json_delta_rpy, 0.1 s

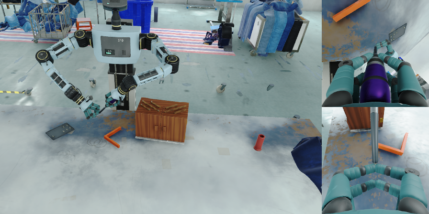R 433 -84 836, 20 74 -64, 96 -26 0, 0, tips 19 -4 109, 19 5 109, -19 6 109, -19 -6 109. L 453 -2 955, -18 -62 -77, 45 -74 49, 9, tips 18 13 130, 19 -13 130, -19 -6 129, -19 6 130. Base. Camera 1777 289 1832, -83 2 -56, -1 100 5

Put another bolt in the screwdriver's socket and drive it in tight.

{"right": {"position": {"x": 0.1, "y": -0.8, "z": -1.0}, "index": {"index_x": 0.0, "index_y": 1.5, "index_z": 1.0}, "ring": {"ring_x": 0.0, "ring_y": -1.4, "ring_z": 1.0}}, "left": {"grip": 0.00}}
